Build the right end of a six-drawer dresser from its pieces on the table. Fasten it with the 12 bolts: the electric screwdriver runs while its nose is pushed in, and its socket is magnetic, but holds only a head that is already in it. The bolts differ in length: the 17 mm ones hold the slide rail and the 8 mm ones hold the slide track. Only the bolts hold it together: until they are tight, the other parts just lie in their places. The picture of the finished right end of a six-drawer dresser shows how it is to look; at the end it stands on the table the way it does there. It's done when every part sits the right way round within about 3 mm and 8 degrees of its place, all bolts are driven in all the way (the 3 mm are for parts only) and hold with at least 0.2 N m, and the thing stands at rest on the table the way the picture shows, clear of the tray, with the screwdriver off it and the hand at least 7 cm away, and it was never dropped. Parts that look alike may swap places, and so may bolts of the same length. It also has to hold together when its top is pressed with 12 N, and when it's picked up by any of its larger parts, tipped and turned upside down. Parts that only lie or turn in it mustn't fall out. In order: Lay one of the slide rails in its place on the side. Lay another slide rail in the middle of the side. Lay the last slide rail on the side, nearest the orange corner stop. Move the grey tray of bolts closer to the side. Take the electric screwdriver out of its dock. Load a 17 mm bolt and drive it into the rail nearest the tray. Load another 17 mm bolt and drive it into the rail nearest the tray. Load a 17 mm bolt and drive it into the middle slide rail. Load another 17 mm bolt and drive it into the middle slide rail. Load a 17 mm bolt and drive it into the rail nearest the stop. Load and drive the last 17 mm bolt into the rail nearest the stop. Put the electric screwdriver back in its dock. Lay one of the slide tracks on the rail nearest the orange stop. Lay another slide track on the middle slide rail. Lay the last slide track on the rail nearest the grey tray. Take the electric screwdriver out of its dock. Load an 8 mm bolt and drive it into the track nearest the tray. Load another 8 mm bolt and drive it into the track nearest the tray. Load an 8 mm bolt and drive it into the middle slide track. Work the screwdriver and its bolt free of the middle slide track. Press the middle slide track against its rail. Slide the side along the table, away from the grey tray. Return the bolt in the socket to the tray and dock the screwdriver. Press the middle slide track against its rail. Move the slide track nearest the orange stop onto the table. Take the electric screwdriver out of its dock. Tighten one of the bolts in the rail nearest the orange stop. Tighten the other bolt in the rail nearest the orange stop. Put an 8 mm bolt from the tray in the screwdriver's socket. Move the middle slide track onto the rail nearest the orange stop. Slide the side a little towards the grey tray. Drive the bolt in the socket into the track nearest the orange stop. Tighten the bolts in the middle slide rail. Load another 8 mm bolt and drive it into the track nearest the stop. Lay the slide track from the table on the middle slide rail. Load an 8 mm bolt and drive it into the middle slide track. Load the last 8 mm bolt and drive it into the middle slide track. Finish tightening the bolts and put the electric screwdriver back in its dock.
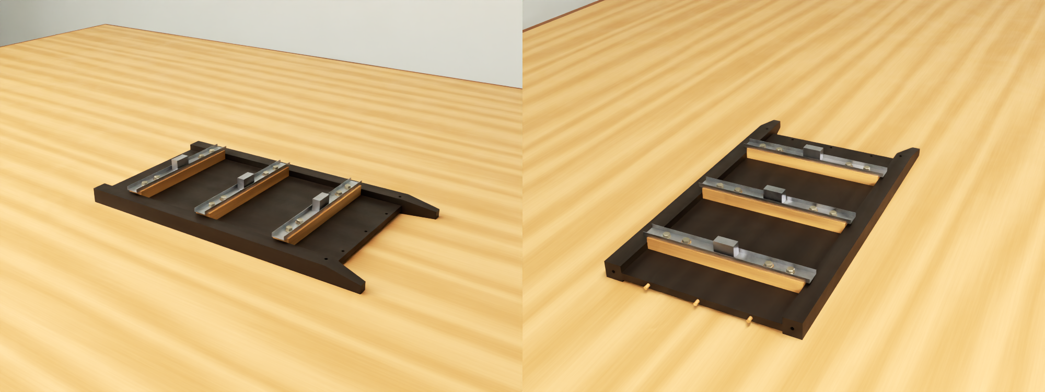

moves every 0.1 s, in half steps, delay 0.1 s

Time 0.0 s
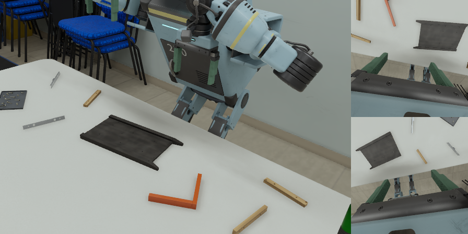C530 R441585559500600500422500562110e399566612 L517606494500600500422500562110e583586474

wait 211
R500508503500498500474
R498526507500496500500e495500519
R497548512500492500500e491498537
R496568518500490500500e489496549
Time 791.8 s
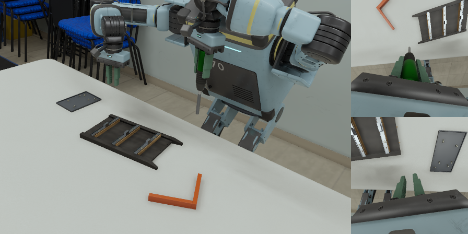C530 R448648562500600500408499539019e427600635 L521604496500600499447500585031e589561462

B499467500
B499467501
B499469501
B499471500
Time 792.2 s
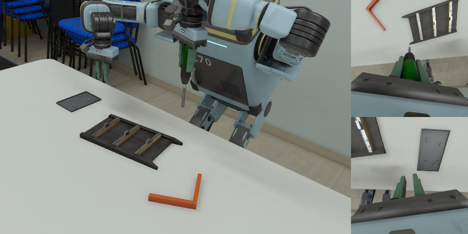C530 R437648571500600500408499539019e416600644 L511604506500600500447500585031e578561471

B499473500
B499475500
B499477500
B499479500
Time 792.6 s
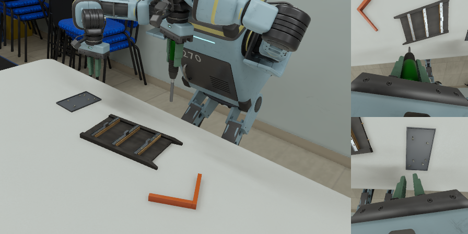C530 R428648579500600500408499539019e407600652 L502605514500600500447500585031e569561479

B499482500
B499484500
B499486500
B500488501
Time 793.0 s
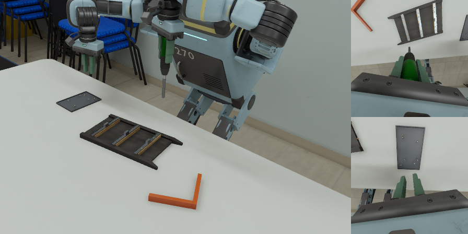C530 R422648584500600500408500539019e401600657 L496604519500600500447501585031e563561485

B500491500
B500493500
B500496500
hold
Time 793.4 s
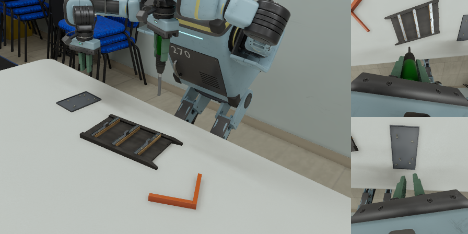C530 R419648587500600500408500539019e398600660 L492605522500600500447501585031e560561487

hold
hold
hold
hold
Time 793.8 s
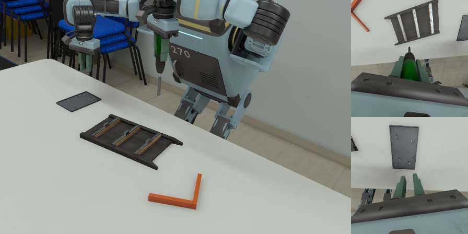C530 R419648587500600500408499539019e397600660 L492605522500600500447500585031e560561488

hold
hold
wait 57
R500500500500500500490
R497506487
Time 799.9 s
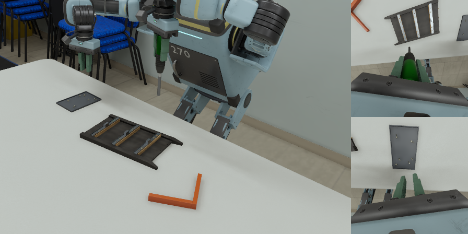C530 R419648587500600500408499539017e397600660 L492605522500600500447500585031e560561488

R494512469500502500500
R488522449500506500500
R481532431500508500500
R480538419500508500500
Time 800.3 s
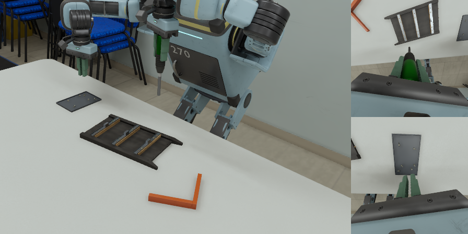C530 R417651579500600501409500542008e396602654 L492604522500600499447501585031e560561488

R481542414500508500500
R483544420498506501500
R484548428498506501500
R490546452e505514458
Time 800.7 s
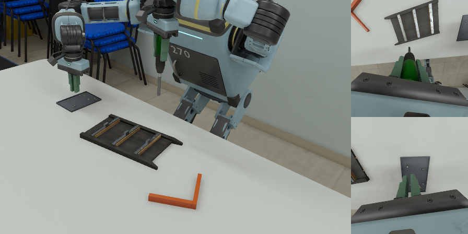C530 R413661561500600501411499546008e396607638 L492605522500600499447501585031e560561488

R498542481
R499526498
R500512503
hold
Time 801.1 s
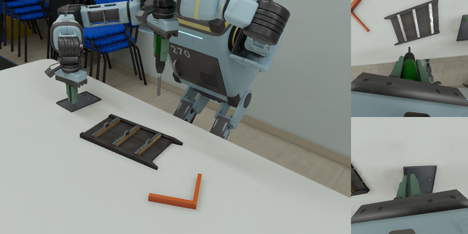C530 R412668557500600501412499547008e396610632 L492605522500600500447500585031e560561488

hold
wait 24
R497504500
R494510499
R496512498
